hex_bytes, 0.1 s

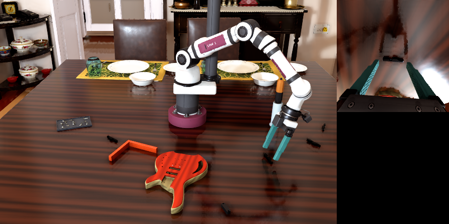R 366 671 1095, -33 94 -7, 20 0 -98, 74. Camera 1467, 0 42 91, 100 1 0

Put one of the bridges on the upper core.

812800832800800800133
